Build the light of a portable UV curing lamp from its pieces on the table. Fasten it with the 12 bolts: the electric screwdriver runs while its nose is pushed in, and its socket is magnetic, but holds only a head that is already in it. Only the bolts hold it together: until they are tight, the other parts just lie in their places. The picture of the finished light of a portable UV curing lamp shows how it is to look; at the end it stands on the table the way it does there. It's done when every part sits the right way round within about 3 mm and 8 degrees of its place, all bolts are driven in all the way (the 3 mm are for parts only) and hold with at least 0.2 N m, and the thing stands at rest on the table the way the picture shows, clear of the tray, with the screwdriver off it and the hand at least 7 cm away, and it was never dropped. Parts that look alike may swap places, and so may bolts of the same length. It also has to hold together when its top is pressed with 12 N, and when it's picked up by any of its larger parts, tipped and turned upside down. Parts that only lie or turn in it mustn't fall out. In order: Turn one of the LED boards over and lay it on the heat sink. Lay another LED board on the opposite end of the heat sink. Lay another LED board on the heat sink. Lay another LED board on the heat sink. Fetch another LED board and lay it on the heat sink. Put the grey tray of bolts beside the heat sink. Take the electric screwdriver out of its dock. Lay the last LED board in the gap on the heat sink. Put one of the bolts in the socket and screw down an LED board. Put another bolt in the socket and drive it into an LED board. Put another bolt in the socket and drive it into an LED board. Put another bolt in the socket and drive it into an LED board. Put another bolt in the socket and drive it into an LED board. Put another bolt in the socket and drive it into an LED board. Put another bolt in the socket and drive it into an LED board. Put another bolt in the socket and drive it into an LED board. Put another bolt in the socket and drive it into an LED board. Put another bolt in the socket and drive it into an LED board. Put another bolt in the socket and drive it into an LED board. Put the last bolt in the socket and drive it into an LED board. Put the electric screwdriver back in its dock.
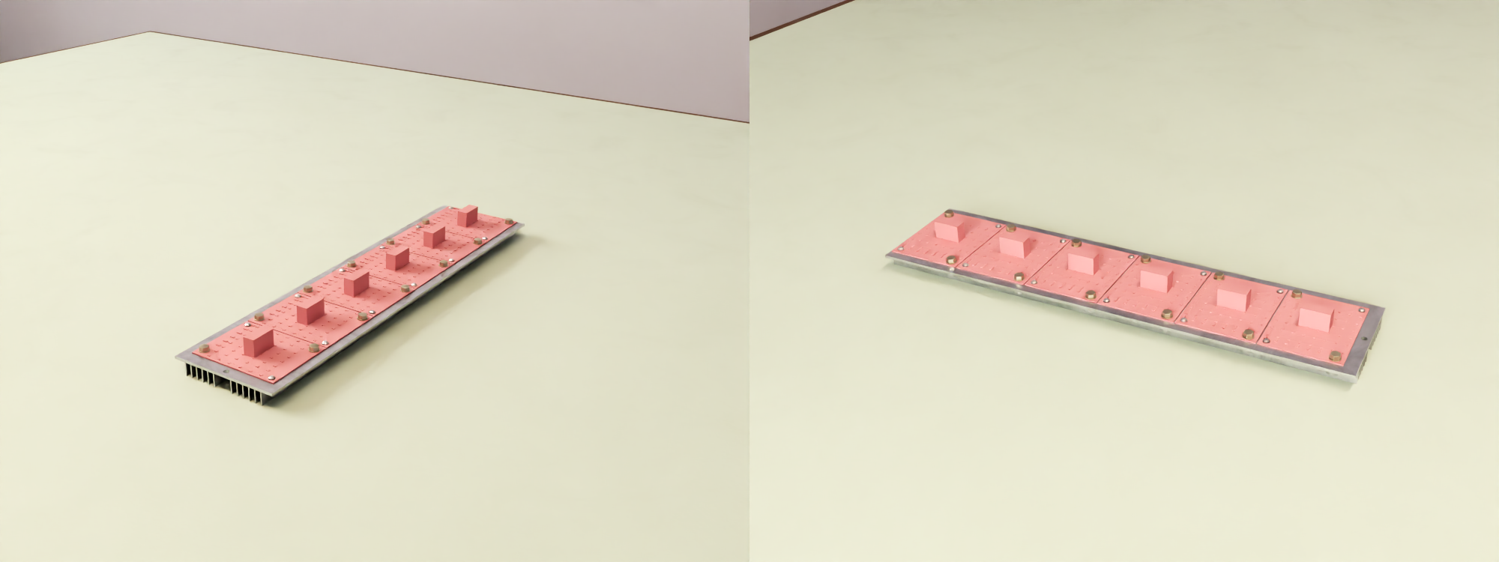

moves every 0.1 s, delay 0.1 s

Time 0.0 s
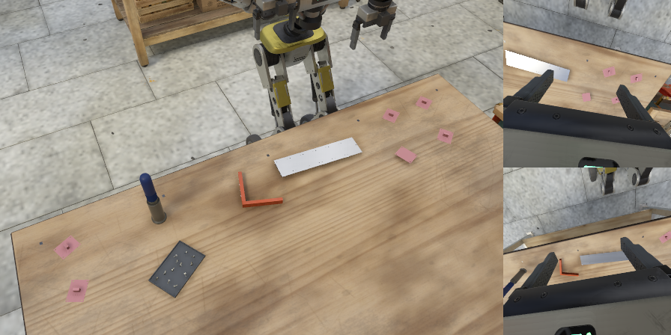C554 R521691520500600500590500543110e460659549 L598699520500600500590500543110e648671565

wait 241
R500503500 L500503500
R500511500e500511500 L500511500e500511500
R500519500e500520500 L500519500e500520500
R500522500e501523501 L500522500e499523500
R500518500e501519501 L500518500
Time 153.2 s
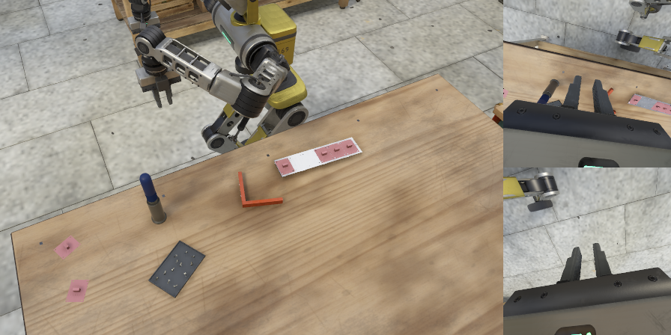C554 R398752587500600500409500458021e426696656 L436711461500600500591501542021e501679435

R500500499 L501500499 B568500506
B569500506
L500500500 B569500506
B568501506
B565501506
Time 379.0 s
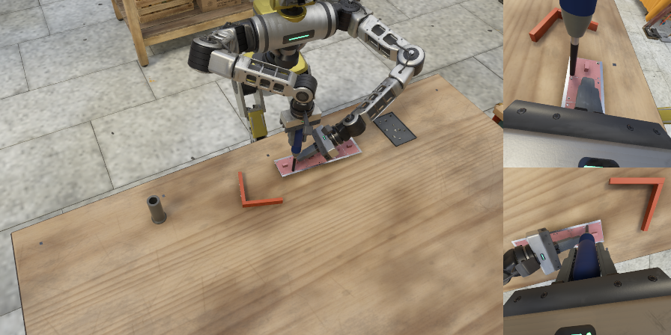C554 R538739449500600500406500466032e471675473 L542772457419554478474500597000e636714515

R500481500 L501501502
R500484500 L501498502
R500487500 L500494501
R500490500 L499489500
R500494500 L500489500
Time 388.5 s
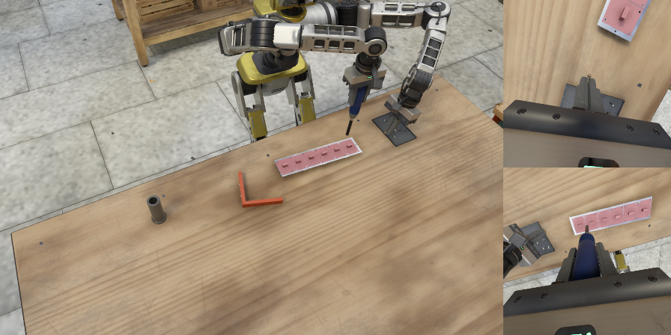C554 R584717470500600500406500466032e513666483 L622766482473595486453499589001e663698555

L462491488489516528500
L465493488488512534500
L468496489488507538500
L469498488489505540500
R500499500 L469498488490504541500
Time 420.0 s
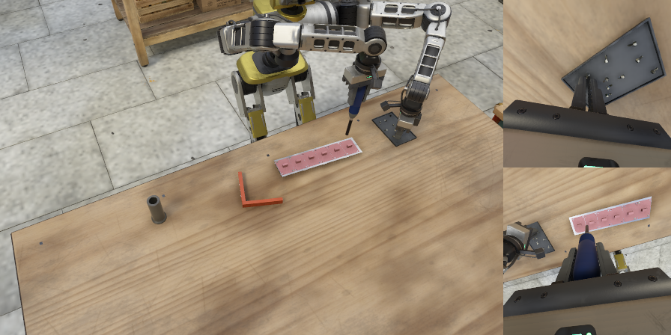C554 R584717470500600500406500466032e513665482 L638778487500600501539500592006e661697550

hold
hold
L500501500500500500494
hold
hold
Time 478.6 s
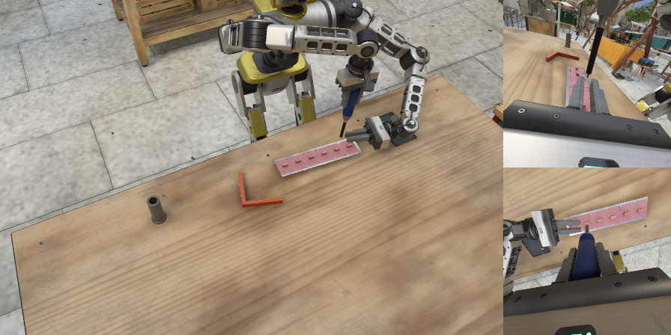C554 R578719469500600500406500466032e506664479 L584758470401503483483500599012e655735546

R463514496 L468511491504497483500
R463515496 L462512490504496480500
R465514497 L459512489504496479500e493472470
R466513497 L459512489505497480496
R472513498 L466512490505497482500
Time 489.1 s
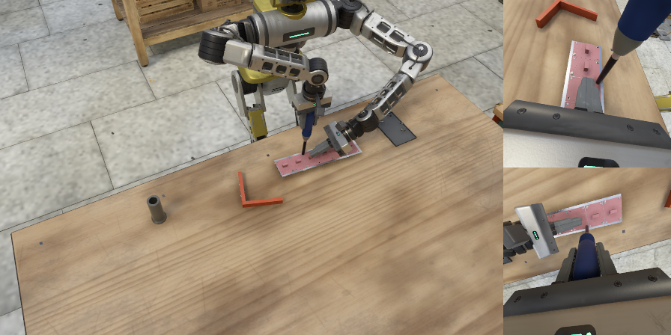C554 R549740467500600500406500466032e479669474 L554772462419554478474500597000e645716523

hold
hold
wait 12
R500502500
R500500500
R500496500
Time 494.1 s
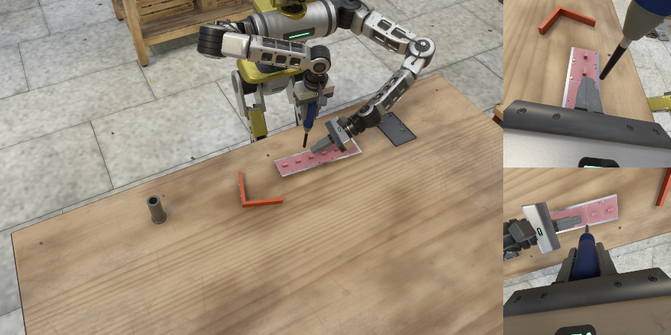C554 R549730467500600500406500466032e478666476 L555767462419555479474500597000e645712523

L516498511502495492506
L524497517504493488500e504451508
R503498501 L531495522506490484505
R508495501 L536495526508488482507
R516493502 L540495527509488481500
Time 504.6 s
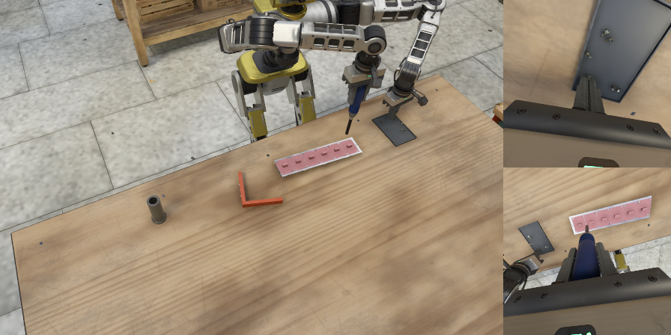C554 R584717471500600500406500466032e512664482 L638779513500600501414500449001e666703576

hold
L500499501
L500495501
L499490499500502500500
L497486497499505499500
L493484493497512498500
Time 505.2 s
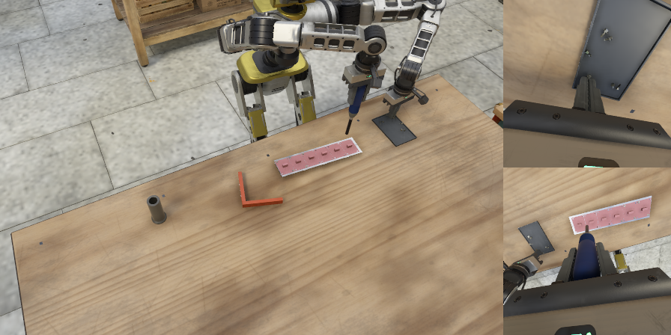C554 R584717471500600500406500466032e512664482 L638777513499600501413500450001e666703576

L488483490495520498500
L483486486492529498500
L479489482490536498500
L476491480489540500500e500495493
L475491479488542501500
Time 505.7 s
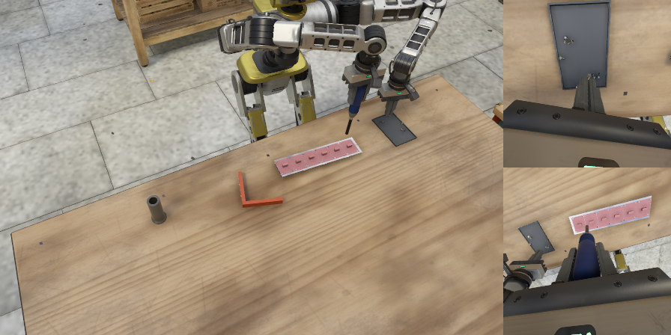C554 R584717471500600500406500466032e512664482 L630769507501599489400500491001e666701574

L475491479488542503500
L476492480489541505500
L476491479489540507500
L475492480488538510500
L474493479485533516500
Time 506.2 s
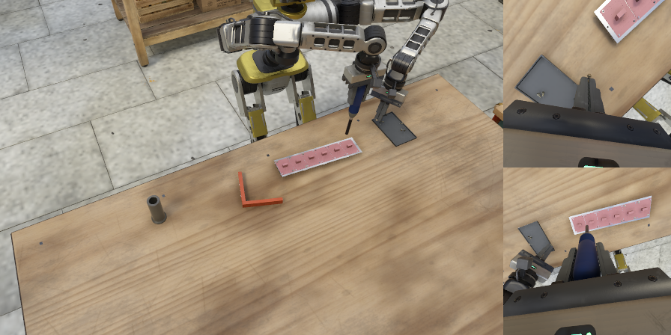C554 R584717471500600500406500466032e512663482 L617764496479594475422499563001e666700570

L475494478483527522500
L473496477482522529500
L472498476482517534500
L473499475484514537500
L474499475486513538500e490542469
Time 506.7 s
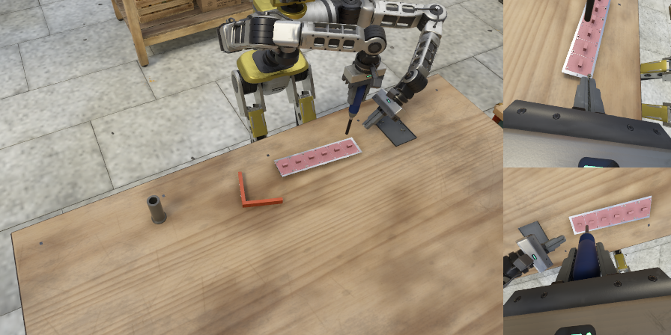C554 R584717471500600500406500466032e512663482 L602762484429564471461499592001e666709565

L474497477487512536500
L475495479490509531500
L479496485494507523500
L483497490496505515500
L488497494498502508500
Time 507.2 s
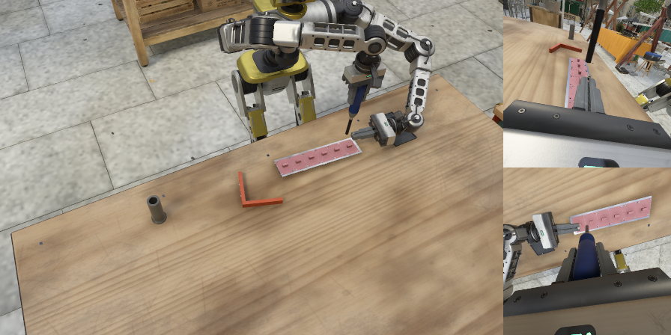C554 R584717471500600500406500466032e512663482 L589760472402507481481499598001e657731549

L493498497
hold
L498500501
L499500501
hold
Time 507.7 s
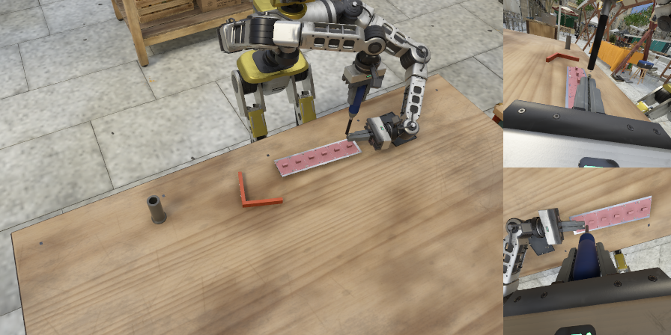C554 R584717471500600500406500466032e512663482 L585759471402500483483500598001e655734546

hold
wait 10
L500500500500501500509
L498500499
L494499499500500500509
L492498499
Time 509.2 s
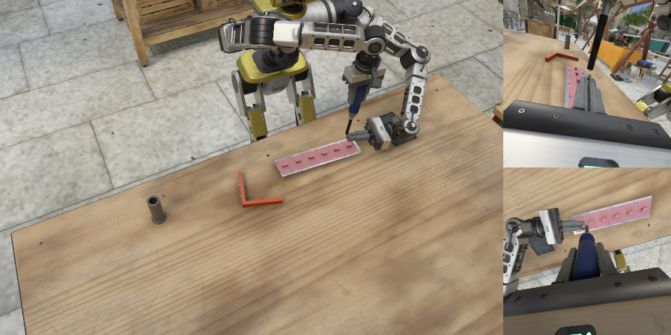C554 R584717471500600500406500466032e512663482 L585760471401500484484500599002e654734545

L493498499500500500509
L496497499
L499494499
L500494500
L500495500
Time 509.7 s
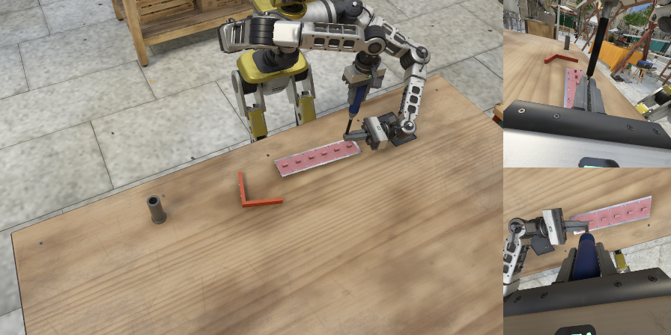C554 R584717471500600500406500466032e512663482 L582758470401500483483500599003e654734545

L499496500499500501509
L500496500
L501496500
L502495500
L501495500
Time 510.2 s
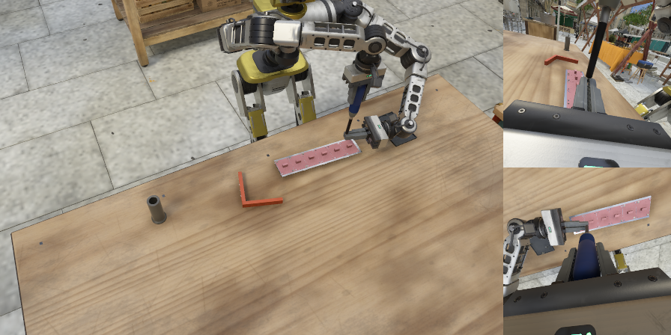C554 R584716471500600500406500466032e512663482 L582757470401500483483500599003e655733545

L501495501
hold
L500496500500500501500
hold
hold
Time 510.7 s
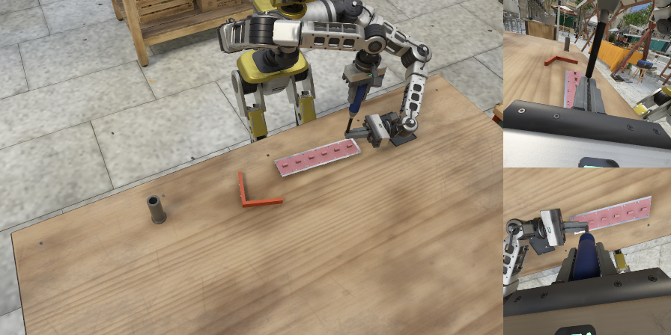C554 R584716471500600500406500466032e512663482 L583756470401500483483500599003e655733546

L500499500
L500501500
hold
L499500500
L499500500
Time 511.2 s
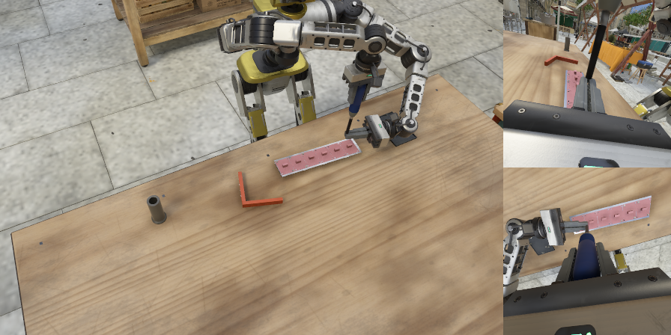C554 R584716471500600500406500466032e512663482 L583756470401500483483500599002e655733546

hold
hold
hold
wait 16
L500499500500500500515
L500499500500500500510
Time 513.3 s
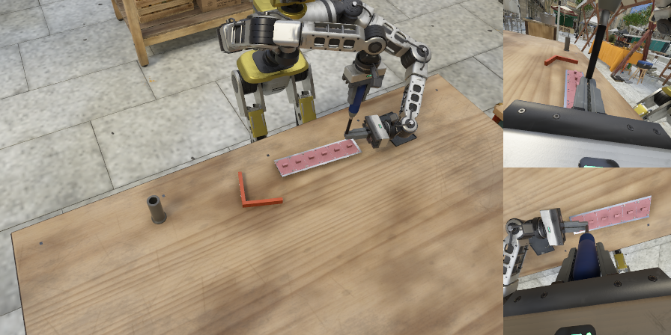C554 R583716471500600500406500466032e512663482 L583756470401500483483500599002e655733545

hold
hold
L501502500
L503503500
L504503501500500499500
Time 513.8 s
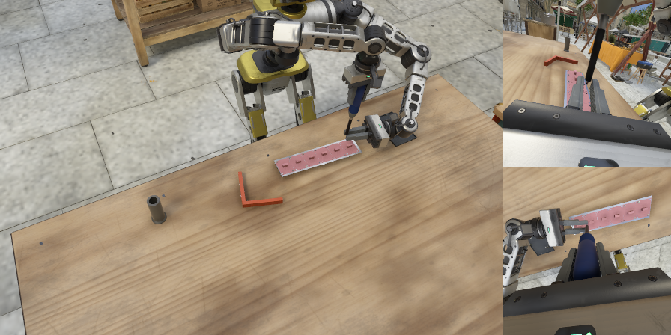C554 R584717471500600500406500466032e512663482 L583756470401500483483500599012e655733545

L504505501500500498500e503496500
R498500499 L503505501500500498500
R495502497
R490505494
R484510490
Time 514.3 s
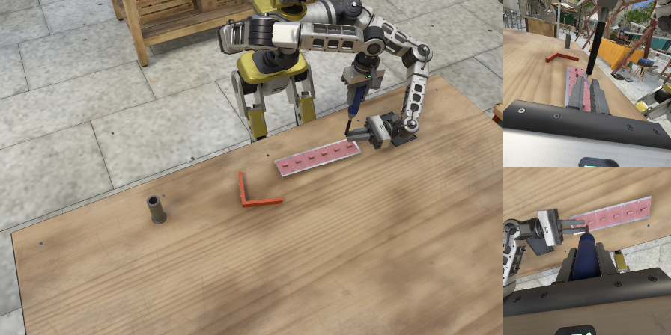C554 R583717470500600500406500466032e511664482 L585758470401502483483500599012e656732545

R478513486 L497503499501499496500
R474516484 L490508498503498490500
R473517484 L482511496504497484500
R473518484 L475513494504497480500
R477518486 L472514494505497478503
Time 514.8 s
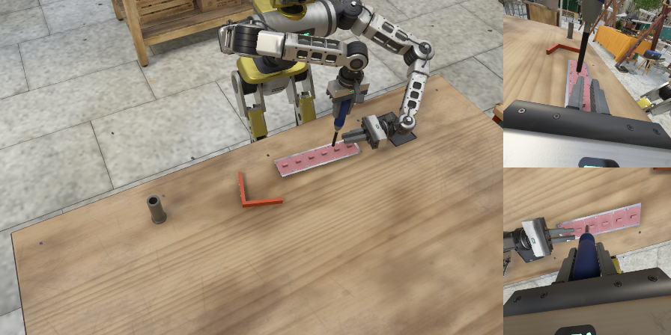C554 R571725463500600500406500466032e500667476 L580761470403516481481499598012e656729544

R483517488 L472515494505496477500
R489515492 L477514494505496480492
R494512497 L484513496504497485500
R498509500 L491513498502499491495
R499505500 L496512499501500496500
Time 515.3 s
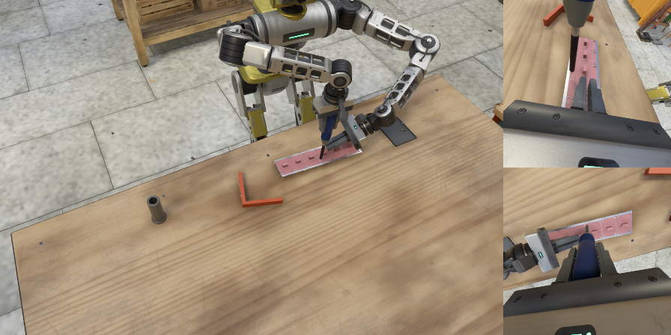C554 R562734458500600500406500466032e492670473 L567769467417551478475500597005e653715533

R499503500 L499509500
L499506500
R500499500
hold
hold
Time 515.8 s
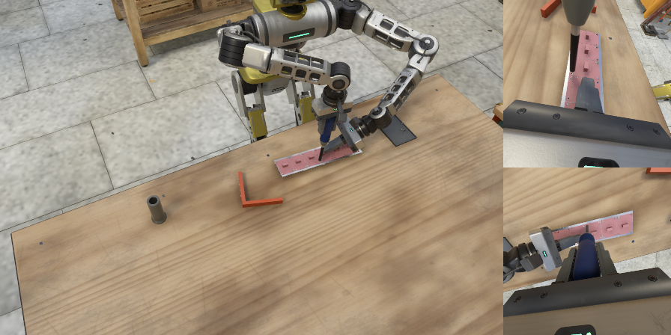C554 R562736458500600500406500466032e492671473 L566772466418554479475500597000e652715531

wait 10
L501503501500500499500
hold
hold
hold
hold
hold
R500500500
R501501500
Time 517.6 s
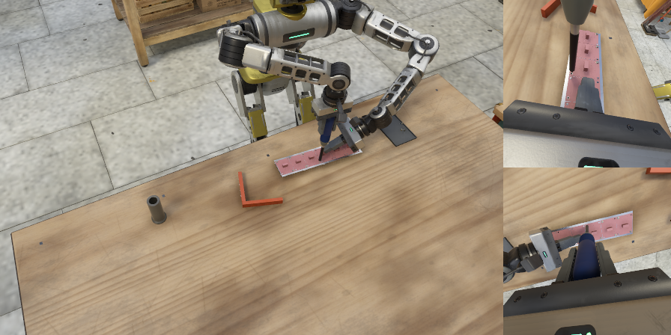C554 R562736458500600500406500466032e492671473 L566772466419554478474500597000e652715531

R501502500
R500502499
hold
R499501500
R500502500
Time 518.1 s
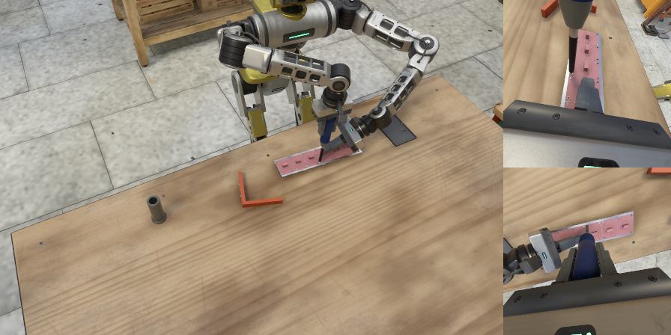C554 R562737458500600500406500466032e492672472 L566772466419554478474500597000e652715531

R500502500
hold
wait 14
R500501500
R500503500
R500504500
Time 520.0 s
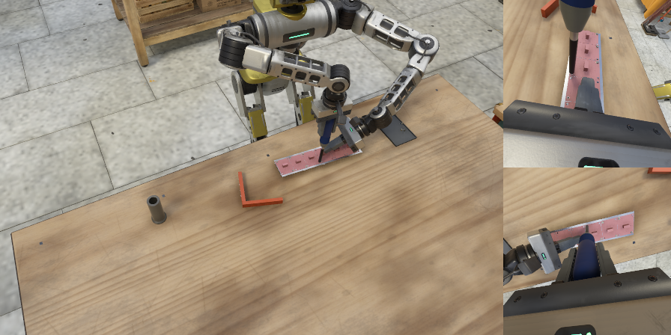C554 R562738458500600500406500466032e492672472 L566772466419554478474500597000e652715531

R500504500
Re501498500
hold
R500504500 L500503500
hold
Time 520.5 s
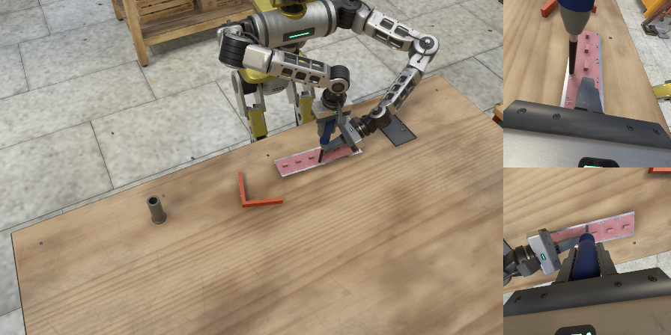C554 R562739458500600500406500467032e493671472 L566772467419554478474500597000e652715531

hold
hold
hold
R500504500
hold
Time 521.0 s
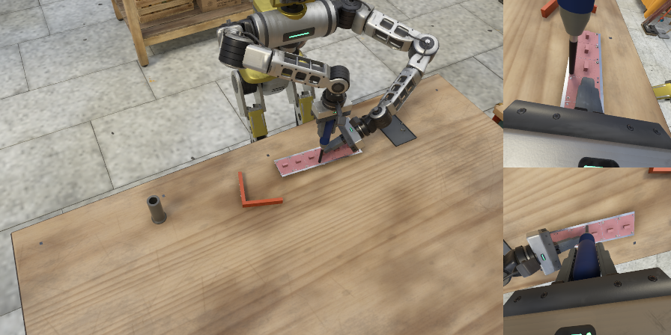C554 R562739458500600500406500466032e493671472 L566772466419554478474500597000e652715531

hold
hold
hold
hold
hold
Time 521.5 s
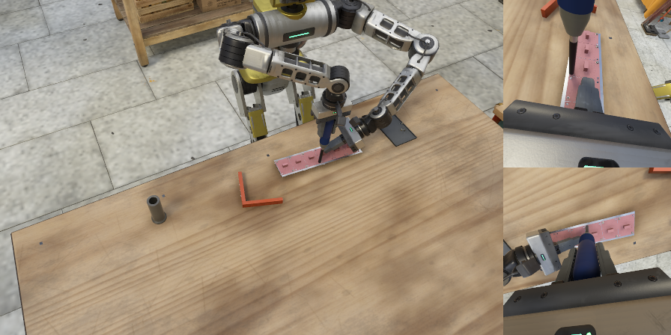C554 R562739458500600500406500466032e493672472 L566772466419554478474500597000e652715531

hold
R500504500
hold
hold
hold
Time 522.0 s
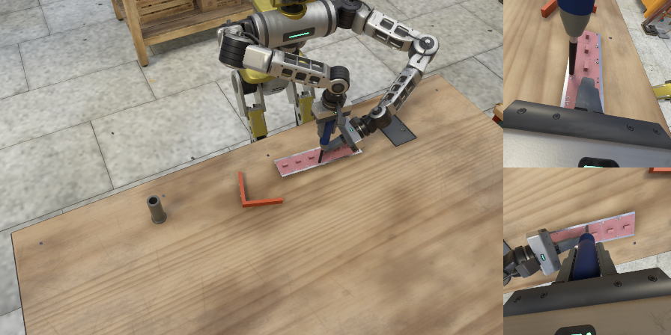C554 R562739458500600500406500466032e493672472 L566772466419554478474500597000e652715531

R500504500
hold
R500504500
hold
R500504500
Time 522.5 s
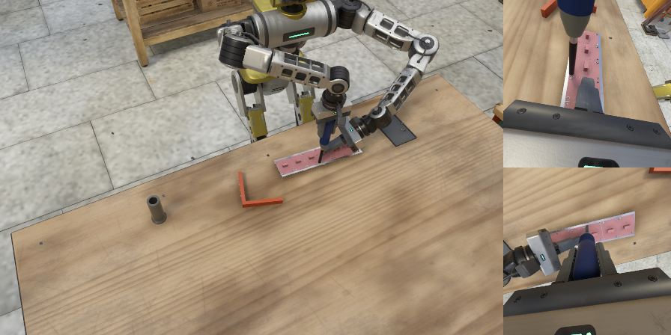C554 R562740458500600500406500466032e493672472 L566772466419554478474500597000e652715531

hold
R500504500
R501505500
hold
R500504500
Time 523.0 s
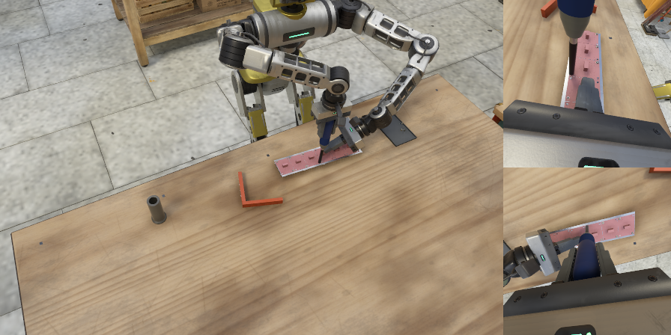C554 R562740458500600500406500466032e493672472 L566772466419554478474500597000e652715531

R500503500
hold
hold
hold
hold
